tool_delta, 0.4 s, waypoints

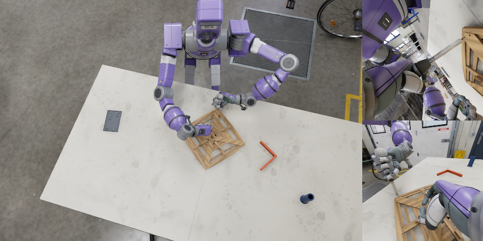R 93 1607 668, 10 82 56, 98 0 -18, 0, tips 18 36 106, 18 58 108, 7 43 74, -10 40 66. L 134 1520 756, -82 5 -56, 56 -5 -83, 0, tips 35 -64 103, 20 -37 68, 5 -36 68, -9 -33 62. Base. Camera 1689, -3 92 40, 100 3 0

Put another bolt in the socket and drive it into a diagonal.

R499500500t500500500i500500500m500499499r500500500 L502502501500500499500t499499500i500491488m500491492r499492492 B500500500
